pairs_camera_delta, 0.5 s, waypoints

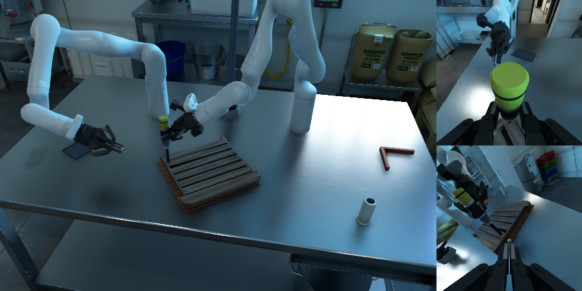R -364 8 1272, 92 38 8, -34 89 -29, 2. L -178 -41 1259, -80 40 44, 13 -61 79, 31. Camera 914, 0 -79 -61

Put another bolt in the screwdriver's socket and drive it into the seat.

R: position x=+28 y=+12 z=-15 rotation rx=-20.7 ry=-1.6 rz=-6.7 grip=-2 | L: position x=+0 y=-1 z=+0 rotation rx=+0.1 ry=+0.0 rz=+0.0 grip=-31
